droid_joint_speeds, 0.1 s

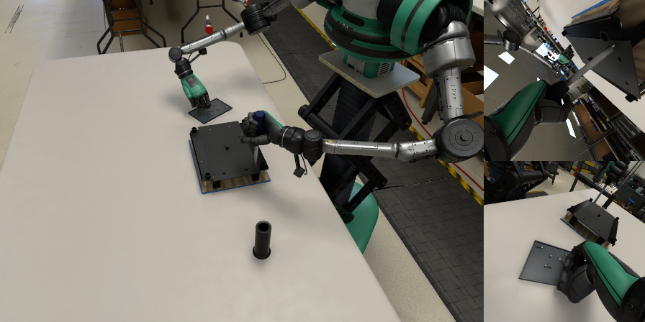R joints 36 41 -30 55 87 -94 -96, 424 -342 16, -21 2 -98, -4 100 3, 1, tips 18 35 107, 19 58 108, 7 44 74, -10 40 66, -21 39 59. L joints 24 51 -48 106 -41 21 -6, 499 56 191, 90 -44 -6, 44 89 11, 0, tips 35 -64 103, 20 -38 67, 5 -37 68, -9 -33 63, -22 -31 60. Torso joints 310. Base. Camera 865 750 819, -36 -64 -68, -88 48 1

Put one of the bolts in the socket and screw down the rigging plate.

[0.02, -0.01, -0.01, -0.03, -0.01, 0.00, -0.01, 0.99, 0.000, 0.000, 0.000, 0.000, 0.000, 0.000, 0.000, 0.000, 0.000, 0.000, 0.000, 0.000, 0.000, 0.000, 0.000, -0.05, -0.07, 0.04, -0.10, 0.01, 0.06, -0.09, 1.00, 0.000, 0.000, 0.000, 0.000, 0.000, 0.000, 0.000, 0.000, 0.000, 0.000, 0.000, 0.000, 0.000, 0.000, 0.000, -0.001, 0.000, 0.000, 0.00]
